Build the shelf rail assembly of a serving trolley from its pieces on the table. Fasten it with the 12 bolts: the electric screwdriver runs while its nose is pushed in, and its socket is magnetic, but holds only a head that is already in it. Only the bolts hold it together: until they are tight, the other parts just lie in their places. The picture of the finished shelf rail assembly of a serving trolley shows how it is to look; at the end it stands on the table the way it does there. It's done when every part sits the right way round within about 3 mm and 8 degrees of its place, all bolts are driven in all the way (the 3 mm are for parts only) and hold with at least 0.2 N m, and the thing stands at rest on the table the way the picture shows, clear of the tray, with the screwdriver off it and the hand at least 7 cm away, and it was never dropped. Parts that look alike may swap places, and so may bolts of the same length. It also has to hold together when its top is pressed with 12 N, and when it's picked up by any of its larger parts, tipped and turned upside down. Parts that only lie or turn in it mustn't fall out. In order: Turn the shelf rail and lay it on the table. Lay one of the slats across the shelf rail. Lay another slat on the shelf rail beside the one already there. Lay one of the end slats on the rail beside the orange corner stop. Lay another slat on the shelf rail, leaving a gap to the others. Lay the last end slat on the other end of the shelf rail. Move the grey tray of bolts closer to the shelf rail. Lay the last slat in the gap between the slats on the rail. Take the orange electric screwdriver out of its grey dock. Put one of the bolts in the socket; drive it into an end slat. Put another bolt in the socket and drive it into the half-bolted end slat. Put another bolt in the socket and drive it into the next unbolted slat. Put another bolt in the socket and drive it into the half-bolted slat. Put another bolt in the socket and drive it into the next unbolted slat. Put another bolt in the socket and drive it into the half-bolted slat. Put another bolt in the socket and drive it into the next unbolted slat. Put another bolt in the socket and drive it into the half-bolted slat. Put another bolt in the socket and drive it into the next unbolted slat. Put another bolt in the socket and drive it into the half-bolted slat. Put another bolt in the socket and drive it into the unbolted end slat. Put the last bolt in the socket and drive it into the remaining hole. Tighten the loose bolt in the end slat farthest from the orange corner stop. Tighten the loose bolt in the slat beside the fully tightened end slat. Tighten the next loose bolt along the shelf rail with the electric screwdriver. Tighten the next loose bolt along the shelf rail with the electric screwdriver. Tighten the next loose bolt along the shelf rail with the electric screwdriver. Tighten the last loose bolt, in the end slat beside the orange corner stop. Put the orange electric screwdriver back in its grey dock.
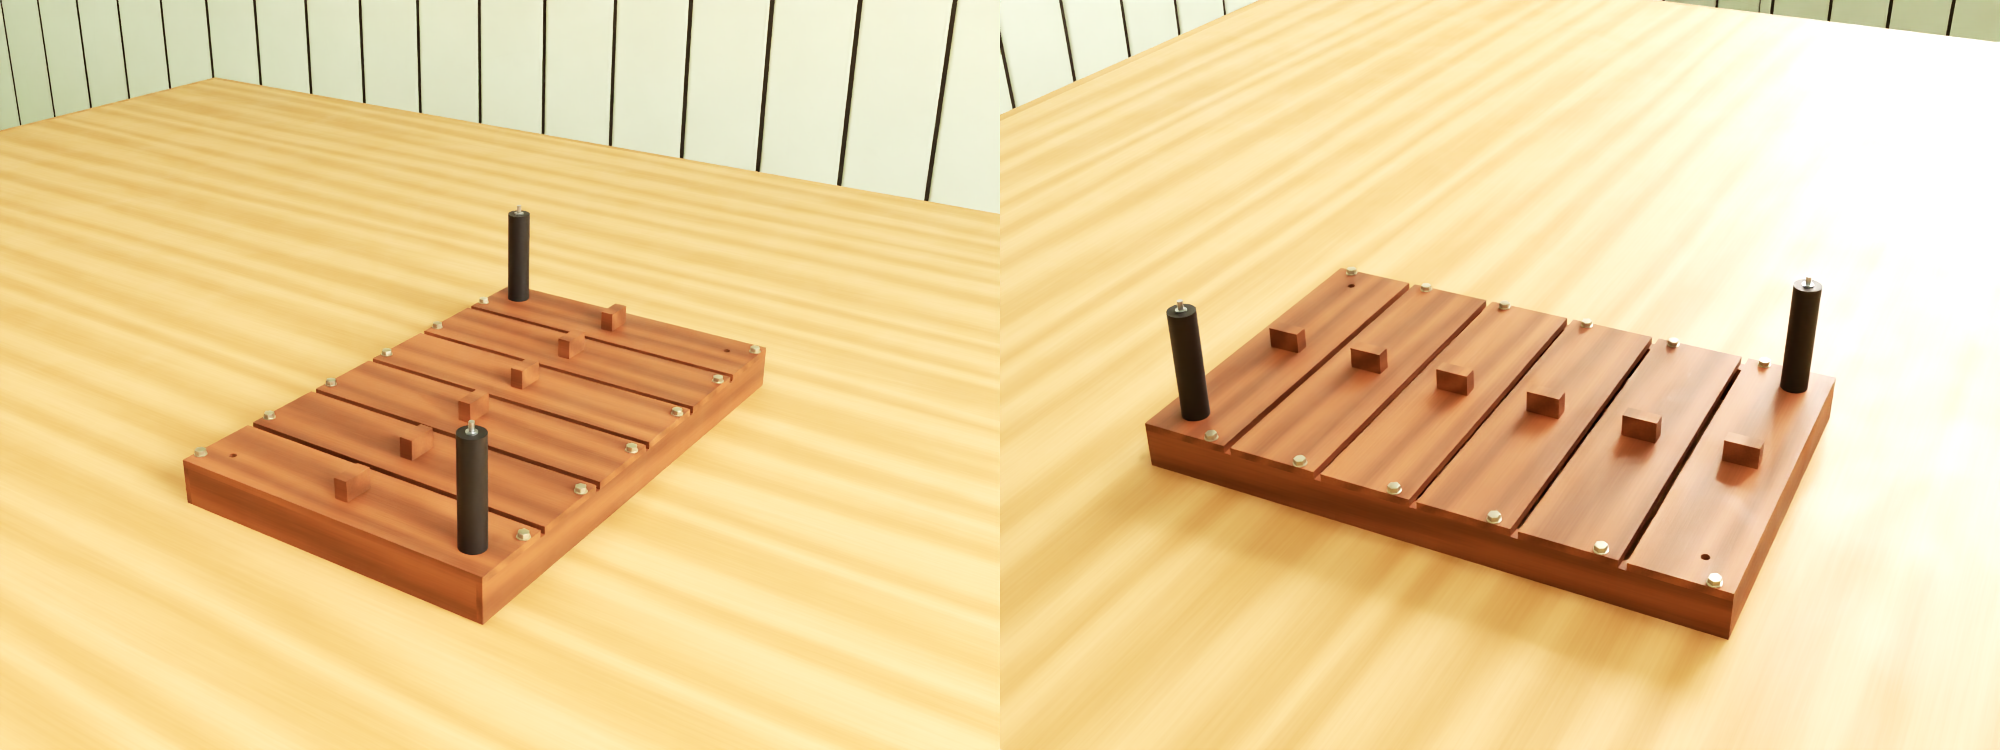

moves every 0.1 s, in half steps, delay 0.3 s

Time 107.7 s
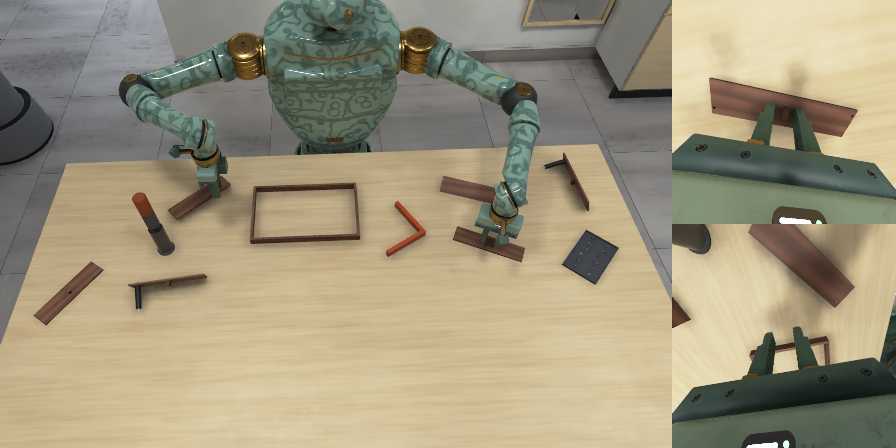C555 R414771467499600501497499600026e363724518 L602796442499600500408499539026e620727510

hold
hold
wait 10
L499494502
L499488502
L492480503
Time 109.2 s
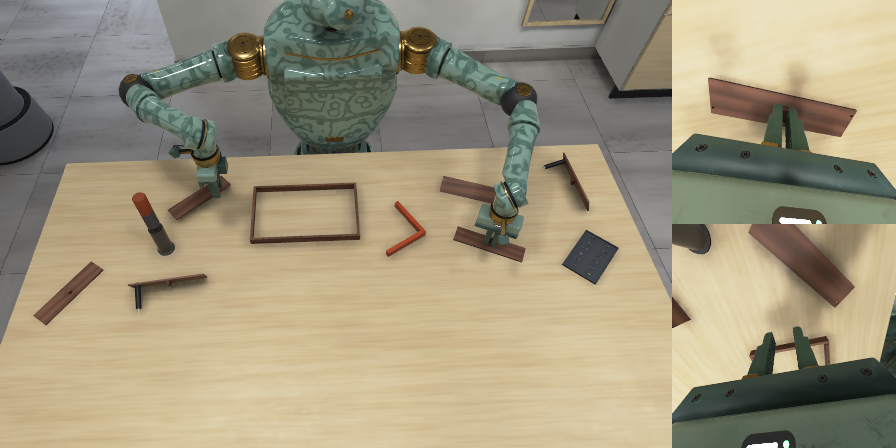C555 R414771467499600501497499600026e363724518 L602796442499600500408499539006e619727510

L483470506500504500500
L461466511500512500500
L438466516500518500500
L419470520500524500500
L407476523502528501500
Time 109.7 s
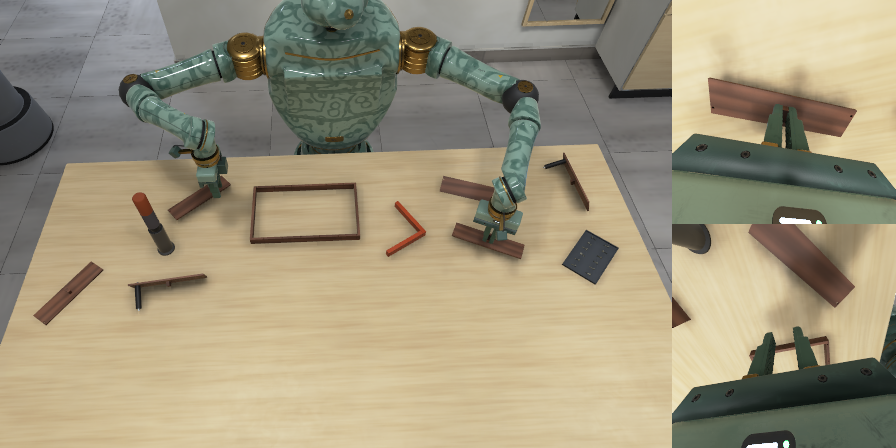C555 R414771467499600501497499600026e363724518 L599791443499600500409499541006e620725511

L400480525502530501500
L395480525502530501500
L395486527499530502500
L394496529499530502500
L395502527502530501500e465498458
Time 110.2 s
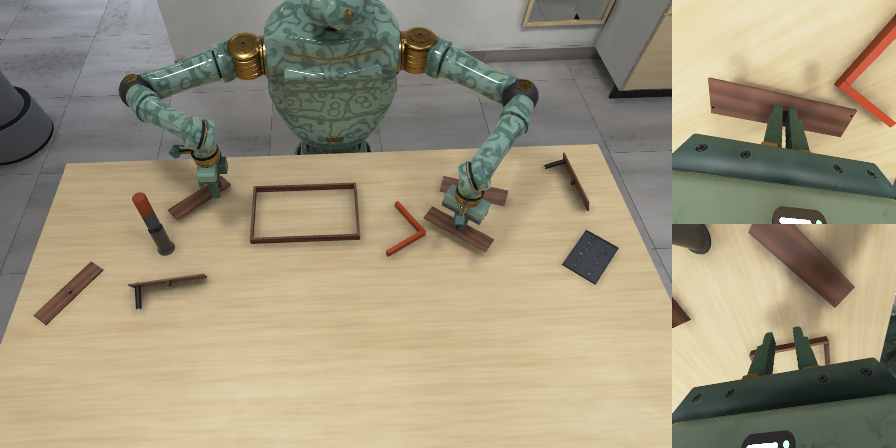C555 R414771467499600501497499600026e363724518 L576784449500600500421499562006e618723508

L394502525502530501500
L395498525499530502500
L397498528499530502500
L397498528500530500500
L394498525502530501500
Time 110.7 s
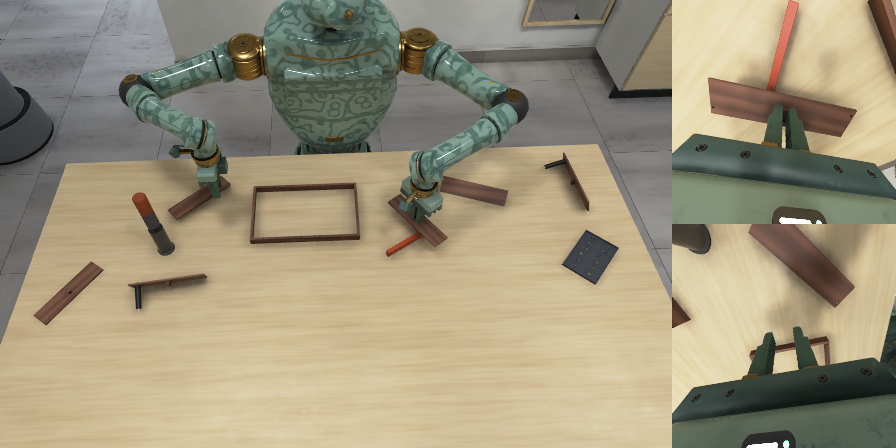C555 R413771467499600501497499600026e363724518 L549784456500600501441499581006e610722498

L394498523501530503500
L397498522499530502500
L399496522499532502500
L400496525500532500500
L404496526500528500500
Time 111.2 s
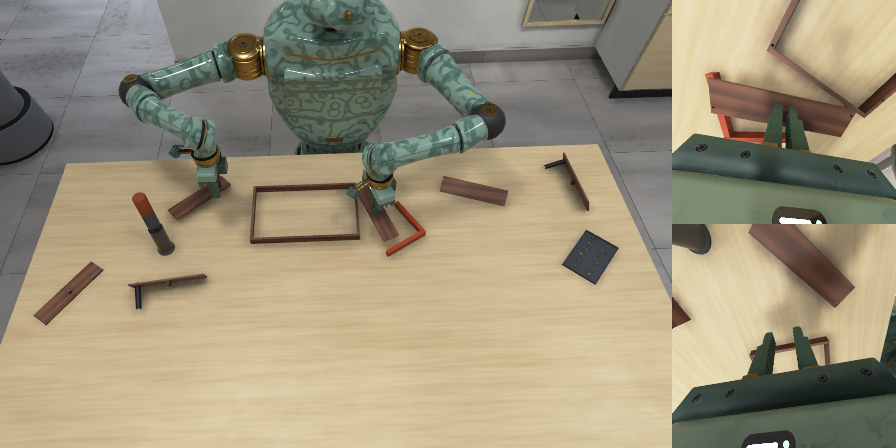C555 R413771467498600501497499600026e363724518 L522783463500600501466499594006e593722485

L412496526499524502500
L432498518499520502500
L454498512499514502500
L476498508499508502500
hold
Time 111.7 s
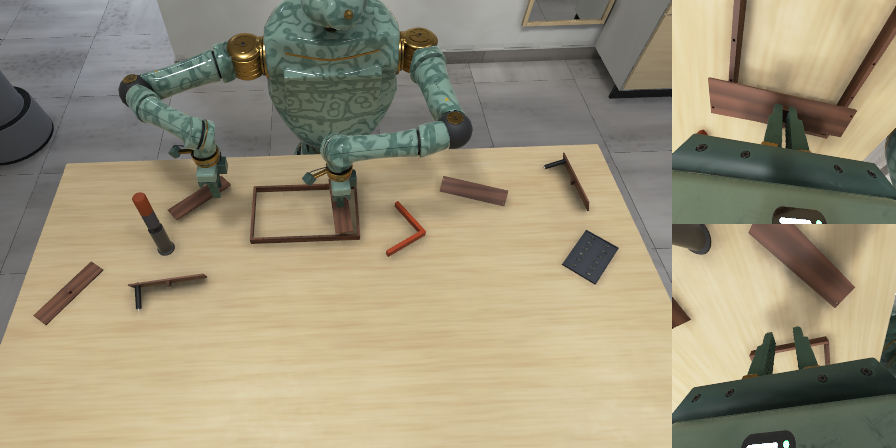C555 R413771467499600501497499600026e363724518 L497783470500600501491499600006e571722477

hold
hold
L500500500
hold
hold
hold
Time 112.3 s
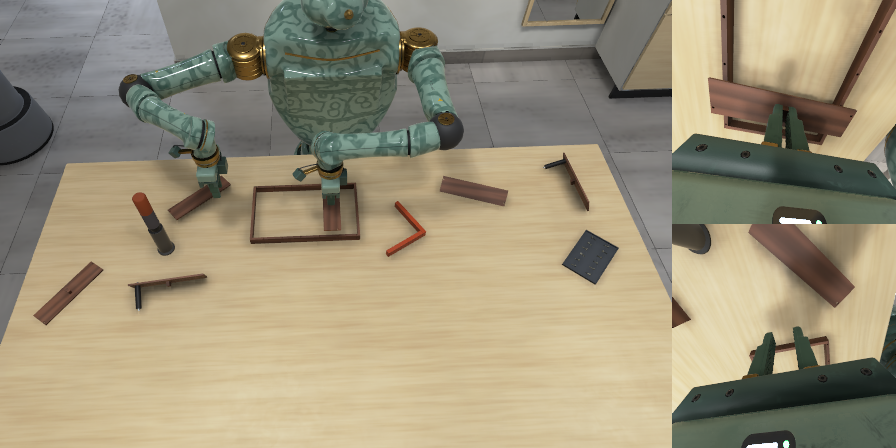C555 R413771467499600501497499600026e363724518 L493783471499600501496499600006e565722476

hold
L502500501
L502504501
L502512501
L500518500
L502522501
L501522503
L501518503
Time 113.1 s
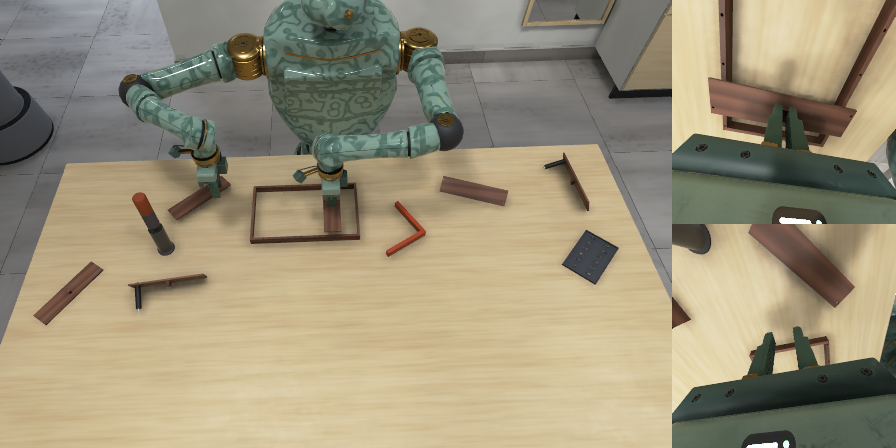C555 R413771467499600501497499600026e363724518 L493785471500600501496499600006e565723476

L499512502
L499508502
L500506500
L500504500
L500502500
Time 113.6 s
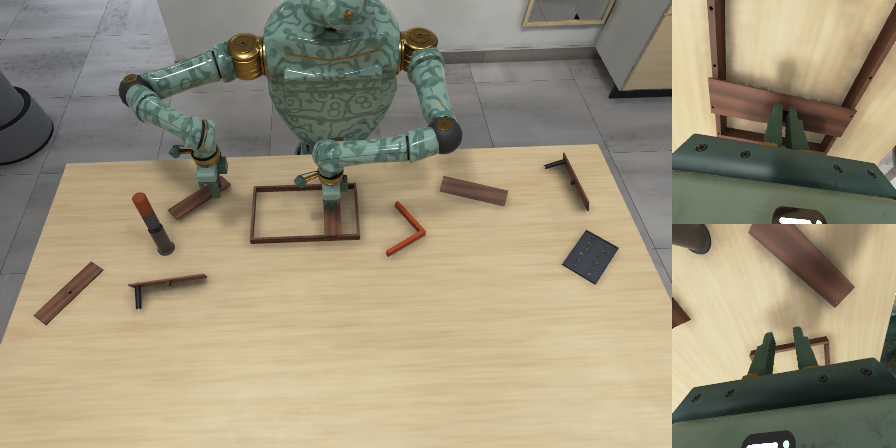C555 R413771467499600501497499600026e363724518 L493790471500600501496499600006e565726476

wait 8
L499500502
L499498502
L499496502
L499494504
L500498504
L501502503
L502504501
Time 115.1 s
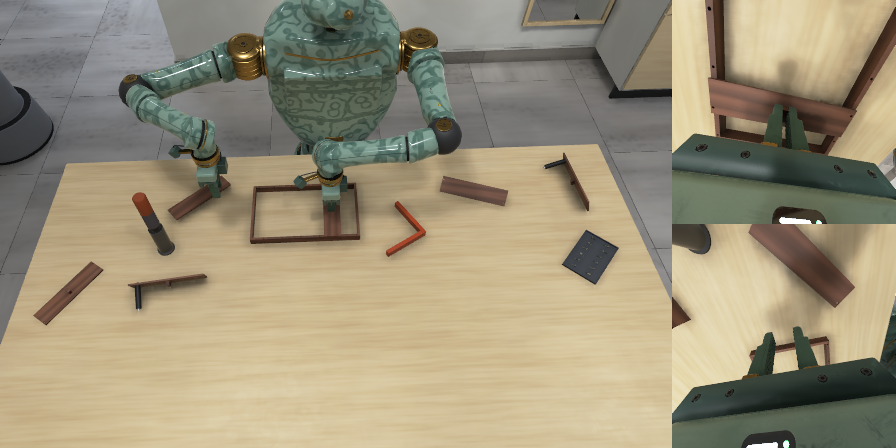C555 R413771467499600501497499600026e363724518 L493790471500600501496499600006e565726476

L502504501
hold
hold
hold
hold
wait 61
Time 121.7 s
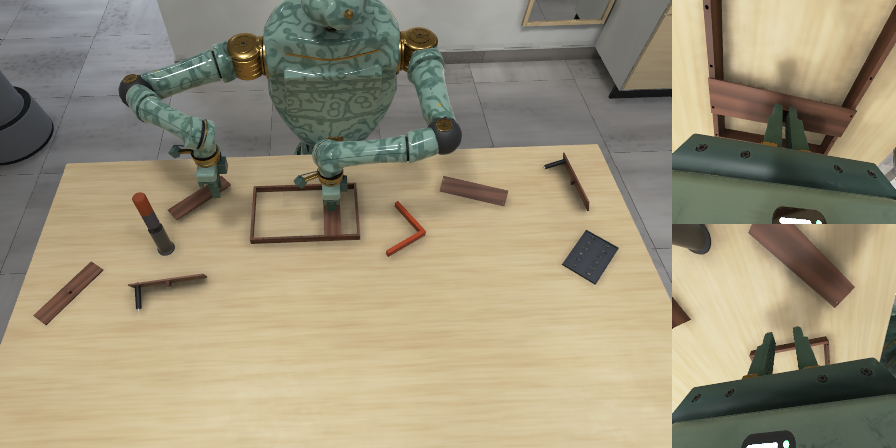C555 R413771467499600501497499600026e363724518 L493790471500600501496499600006e565726476

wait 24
R497498501 L502502501500500500515
R490500505501492496500
R478504506506482491540
R461508512510470485540 L499494502
R442512516515460478526 L500488500
R425512520516448470500 L502478501
R420512522517442464500 L510472502
R426512524511446466500 L528468505
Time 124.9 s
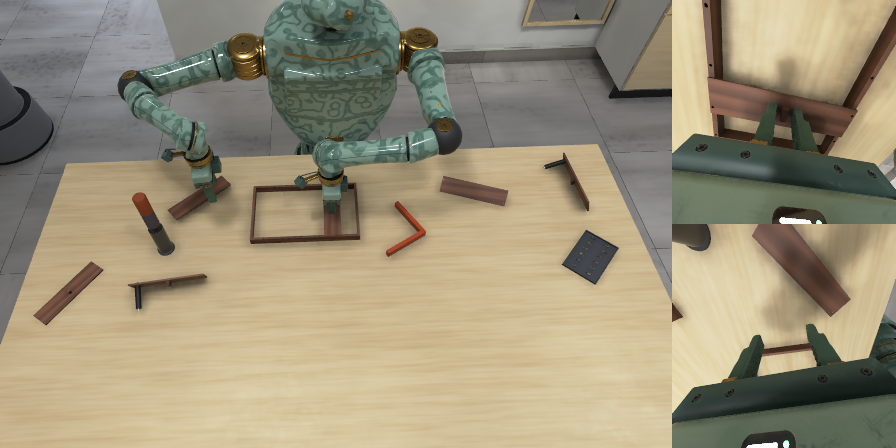C555 R409772469504600505484495599066e361723523 L493790471500600501496499600021e565726477

R439512523507456471500 L552468505
R457508515504468478500 L578474505
R475504509503478486500 L594480503e589488526
R488502504 L604484504
L607484508
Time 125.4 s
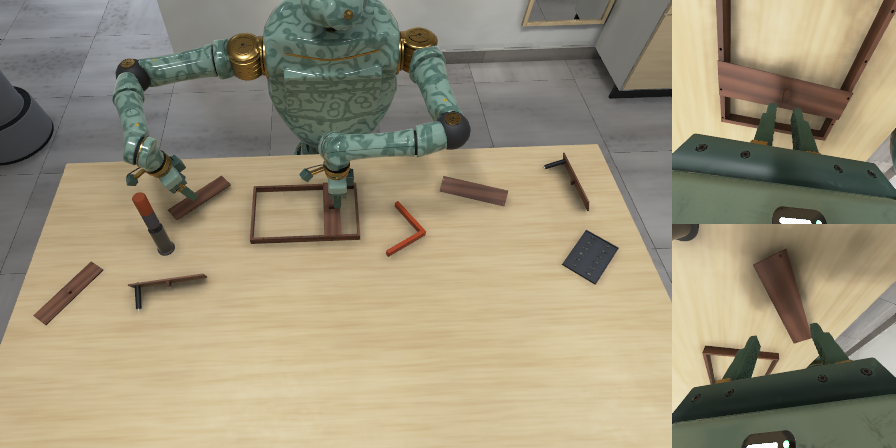C555 R391776474526593524440496580071e358722532 L499783472499600501496499600021e571721477

R499500502500500500500 L606484510
L603484511
L603484511
L603484511
R502498501 L606482514
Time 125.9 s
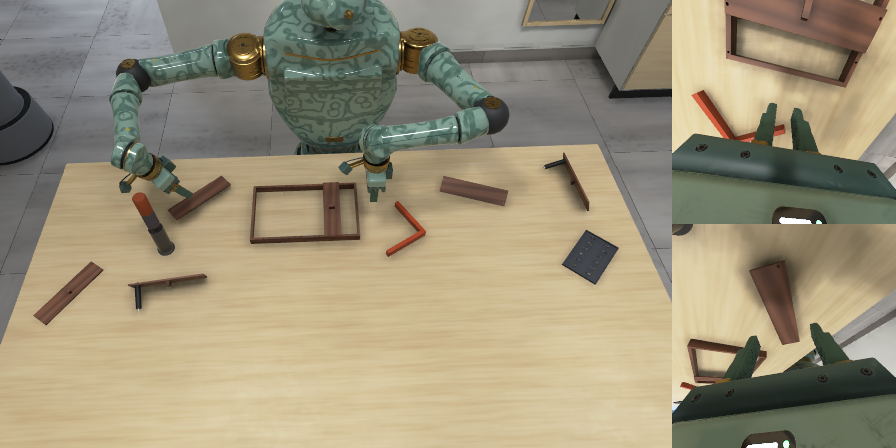C555 R387776475530591528433499574071e358722532 L526778473499600501496499600021e596718487

L608478515
L616480511
L619482508
L605484505
L584488505
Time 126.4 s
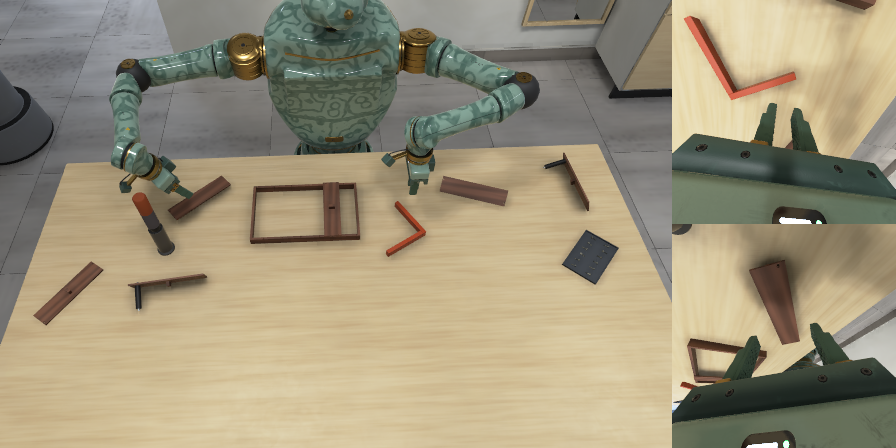C555 R387776475530591528433499574071e358722532 L553774476499600501496499600021e618714507

L559492504
L538494502
L519496501
hold
hold
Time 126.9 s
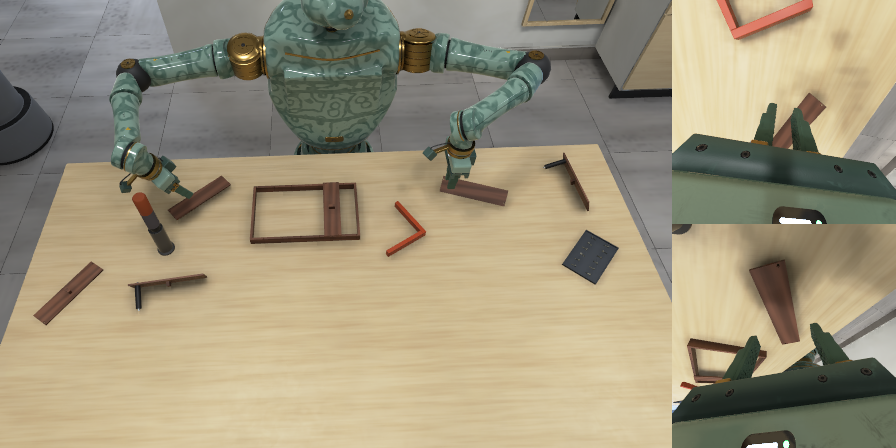C555 R387776475530591528433499574071e358722532 L577770477499600501496499600021e628714527

hold
hold
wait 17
R501502503
R503506503
R506514507
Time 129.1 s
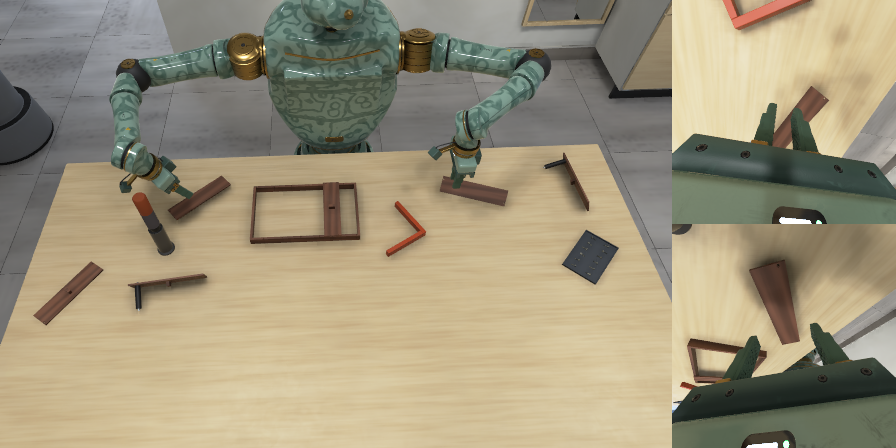C555 R387776475529591528433499574071e358722532 L580770477499600501496499600021e629714528

R510522508
R513530510
R516540513
R516544515
R516544515500498500500
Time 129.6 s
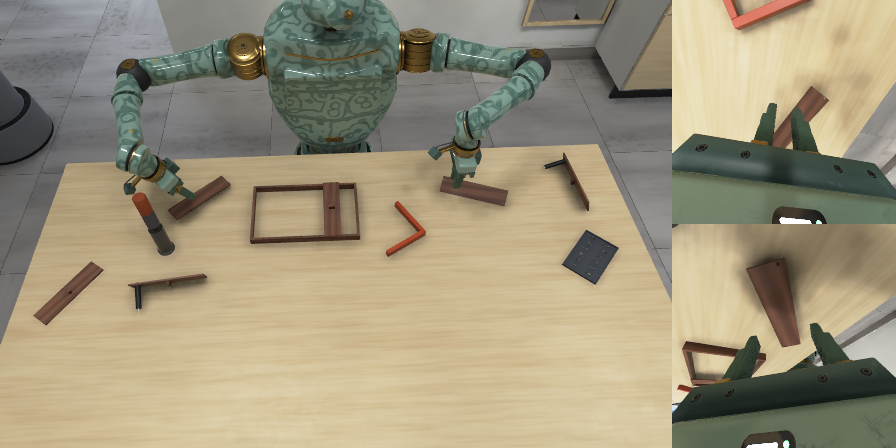C555 R389780476529591528433499574071e358722533 L580770477499600501496499600021e629714528

R516540515
R513534511
R509526510
R508520507
R508514507
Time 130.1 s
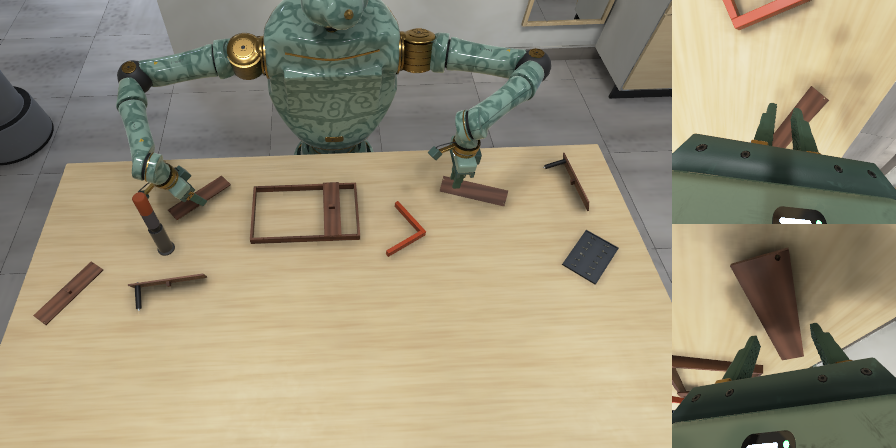C555 R393792480529591529432498573071e358724533 L580770477499600501496499600021e629714528

R507508505
R503504503
hold
R500500500
R500500500500500500460
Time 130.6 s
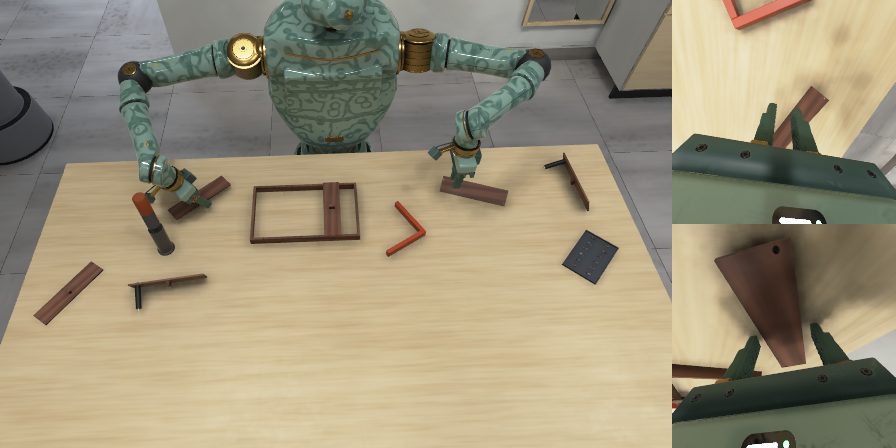C555 R395796481529591529432498573071e358725533 L580770477499600501496499600021e629714528

R500500500500500500460
R499500502500500500460
R499498502500500500490
R500498500500500500490
R500498500500500500490
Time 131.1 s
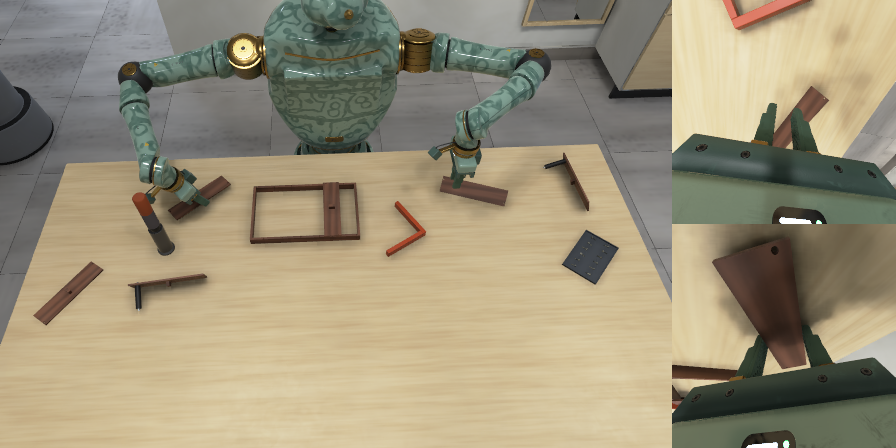C555 R395796481529591529432498573047e358725533 L580770477499600501496499600021e629714528

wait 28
L497500501
R502494501 L486498503502500505500
R504486501 L469496503506502513504
R511474500498498493500 L442492501509502525500
R524466499498496484500 L419488498513502533500
R548458498495494470500 L400488497514504540500
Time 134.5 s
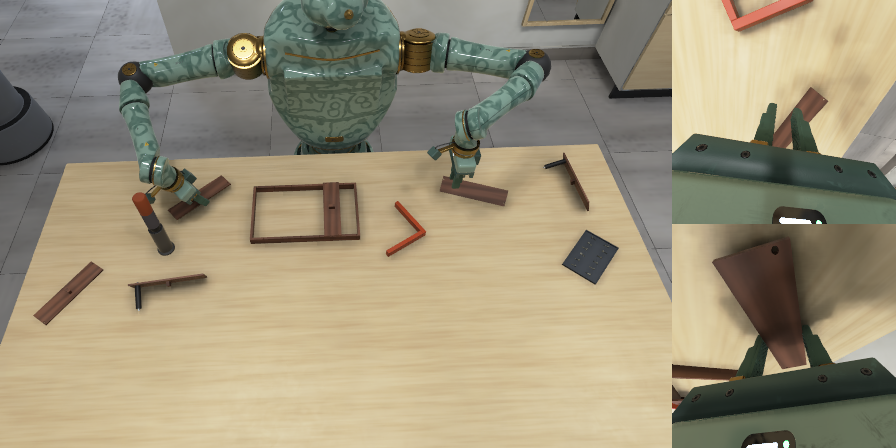C555 R395796481529591529432498573047e358725533 L579770477498600502496498600021e629714528

R571454494493492458500 L389488497516504547500
R587456491490490449500 L383488497517502550500
R596458491487490441500 L381486496517502550500e475522454
R602456491484490438500 L379484495517502550500
R608452489480492436500 L381482496515502549500
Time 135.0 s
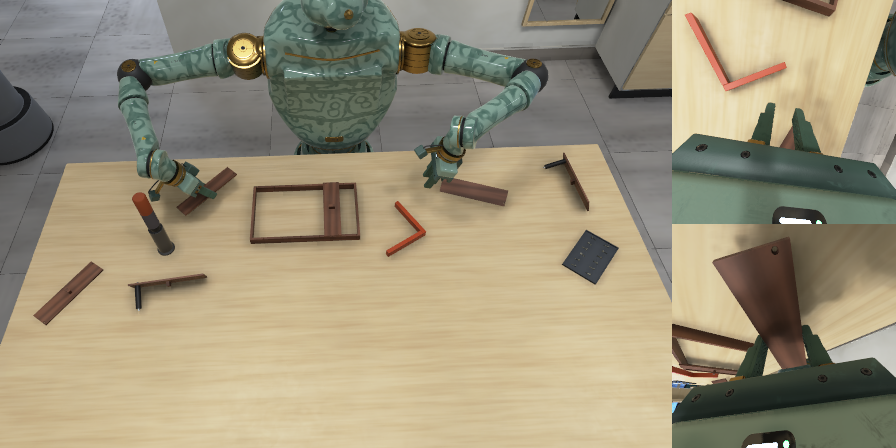C555 R405787481545585527430515570047e357724534 L557767477469594514501486599025e625717519

R612448488476496435500 L377484495515502553500
R608448489476500437500 L374484491517502554500
R603450489475502438500e507518481 L377478490515502553500
R599452490474506440500 L383474490514500551500
R601448488472510441500 L387474492514500551500
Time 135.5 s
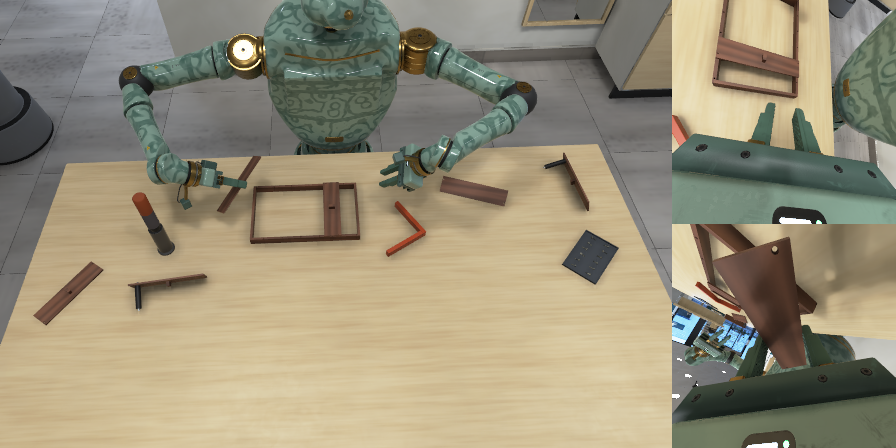C555 R433774477582554521445560558047e358727531 L526763476433569529513473595025e617726506

R599448488472512441500 L389476493514500551500
R588454490475512449500 L400478493514498546500
R571464494478512457500 L414480494512498539500
R550474498484510470500 L439484497508498529500
R533484498490508481500 L462490498505498519500
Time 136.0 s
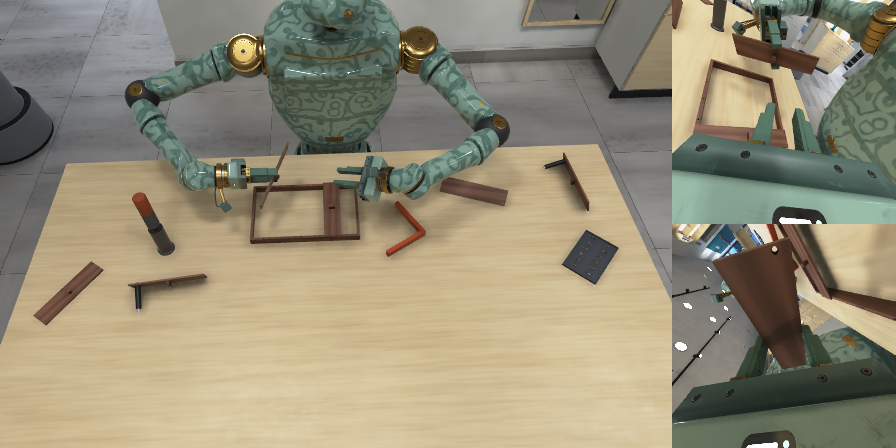C555 R460760474599508510489591539047e362736524 L495757473412528538529469591025e601744495

R517492500495506490500 L483496500
hold
L499498502
hold
hold
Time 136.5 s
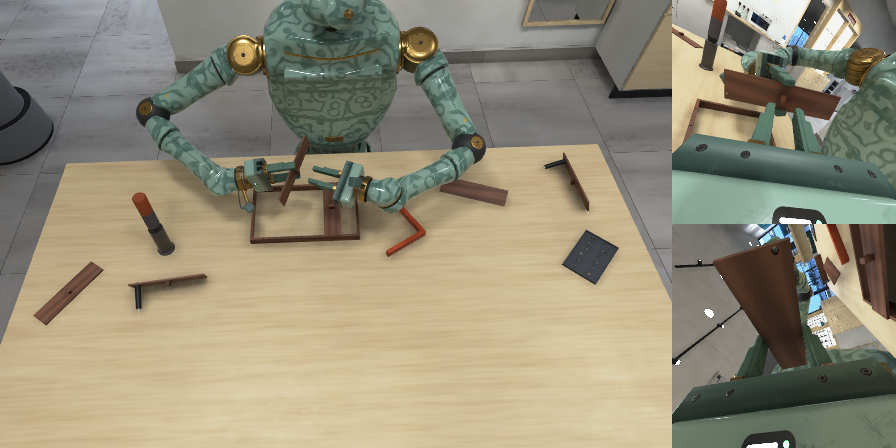C555 R472754473599485502514595527047e366746521 L481754472408504538535469588025e589755493

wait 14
L495500502
L487500506498500499500e497494492
L479500509
L473500509498500499500
L471500512499500497500
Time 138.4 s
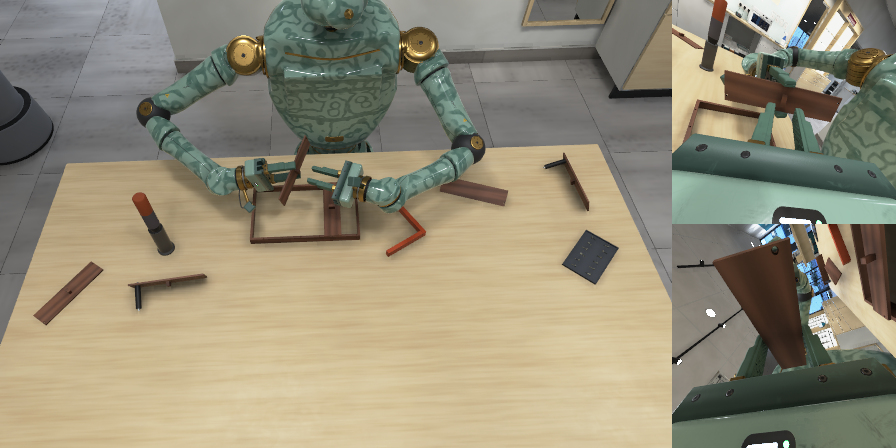C555 R472754473599484502515595527047e366746521 L480754472407504538535469589025e589755493

L471500512
L477500510498498499500
L484500507
L490500505
L494500504
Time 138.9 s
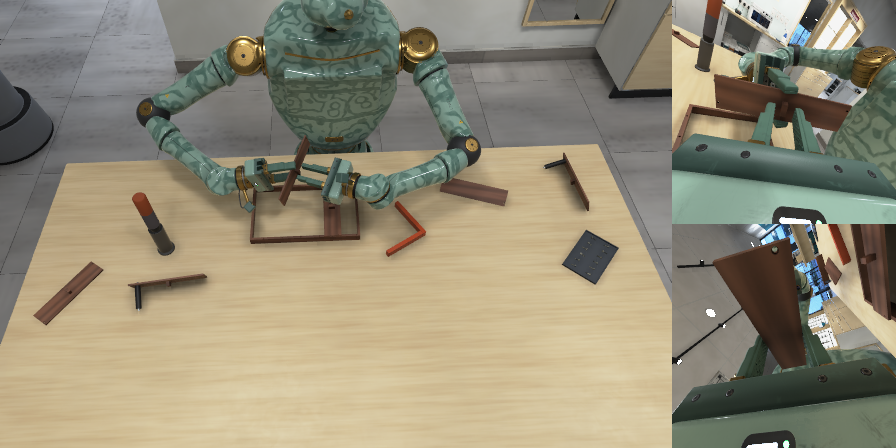C555 R472754473599484502515595527047e366746521 L473754475408506538534470589025e585754491

hold
hold
L499498502500500500474
hold
hold
hold
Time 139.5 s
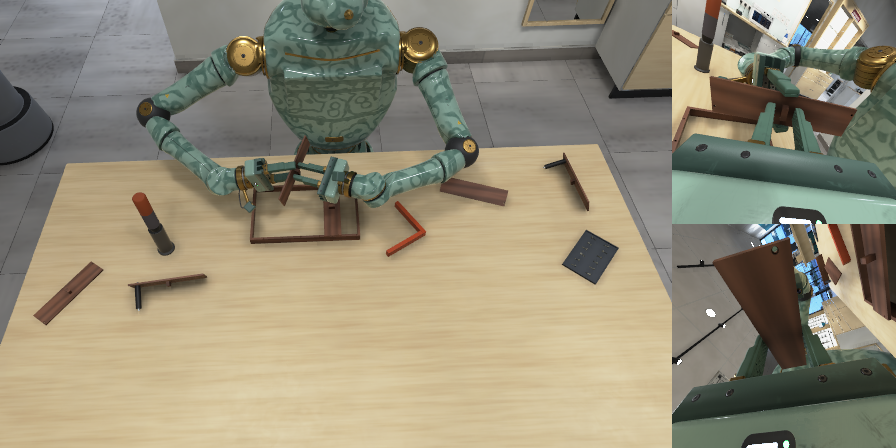C555 R472754473599484502515595527047e366746521 L471754476407506537534470589025e584755490

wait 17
R500498500500500500523
hold
hold
hold
R497500501
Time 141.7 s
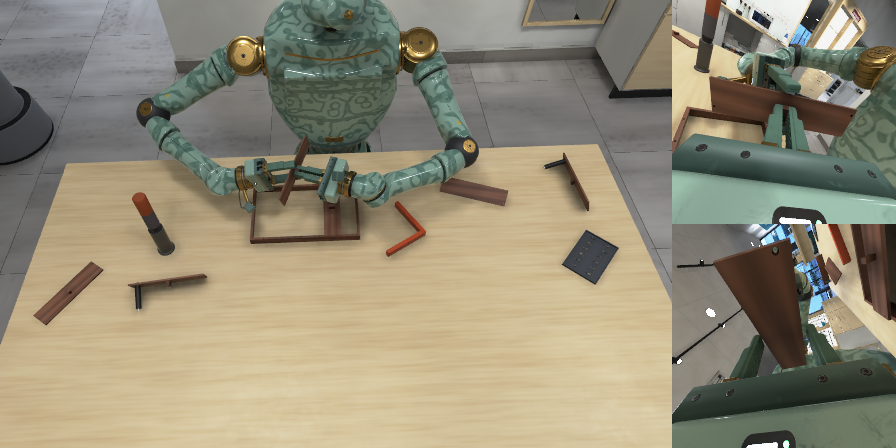C555 R472754473599484502515595527070e366746521 L471754476407506537534470589006e584755490

R493500502
R485502500 L502500501
R477504499 L502500501499500497500
R466506499499498504500 L500506500497500490500
R460508499499498508500 L500514500495500481500
R456512498500500517500 L503524499489500468500
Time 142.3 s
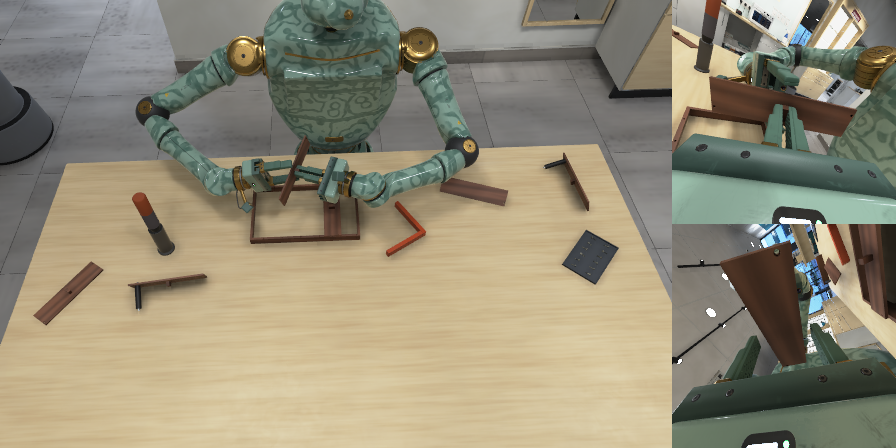C555 R469754473599484502515595527070e366745521 L471755476407506537534470589006e584755490

R454514497499500530500 L507532498485500455500
R453516494498500542500 L510538495483500444500
R453516494497500552500 L514542493481498439500
R455518495497500557500 L516544493479498438500
R453518494497500557500 L516544491479496438500
